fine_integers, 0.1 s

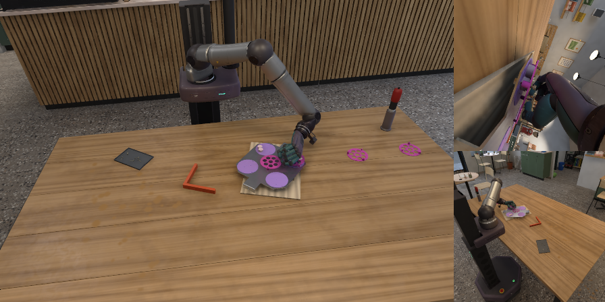R 503 282 44, 10 -89 -44, 99 11 0, 6, tips 17 32 106, 18 63 108, 6 43 74, -10 41 66, -21 39 59. Base. Camera 1452 13 877, -78 5 -62, 10 99 -4
50291,28153,4396,14331,16053,-8934,619,1740,3182,10592,1811,6275,10771,590,4327,7384,-953,4056,6605,-2149,3921,5916,0,0,0

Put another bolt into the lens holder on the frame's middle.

50167,28023,5395,14460,16001,-8906,643,1742,3161,10596,1810,6269,10766,588,4326,7343,-954,4059,6620,-2131,3923,5908,0,4,0
